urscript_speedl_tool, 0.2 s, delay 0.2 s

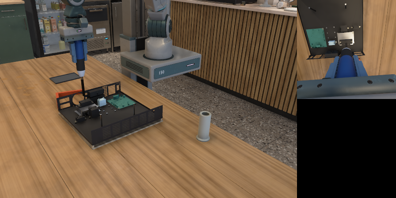R -261 302 982, 0 100 0, -79 0 -61, 32. Base. Camera 1304, 0 43 90, 100 0 0

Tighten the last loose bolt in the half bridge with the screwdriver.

speedl(in_tool([0.000, 0.000, 0.000, 0.00, 0.00, 0.00]), a=5)
rq_move(204)
set_base([0.000, 0.000, 0.00])
